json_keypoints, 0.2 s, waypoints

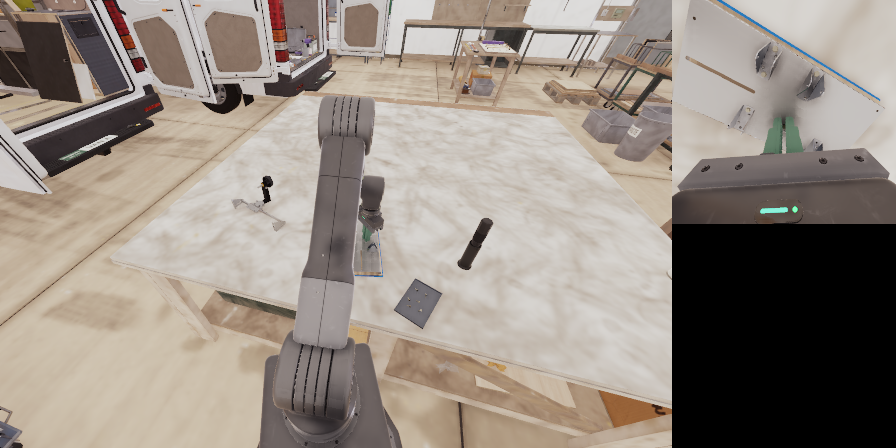R 571 -216 35, -2 2 -100, 92 39 -1, 5. Base. Camera -86 -12 736, 73 -10 -68, -13 -99 0
{"arm": {"points": [573.9, -218.8, 155.0, 559.9, -220.8, 35.2, 582.9, -210.9, 34.9]}, "base": [0.0, 0.0, 0.000]}

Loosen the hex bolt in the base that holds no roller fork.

{"arm": {"points": [575.2, -218.3, 156.0, 563.6, -218.7, 36.2, 582.0, -211.0, 36.0]}, "base": [0.1, 0.2, 0.000]}
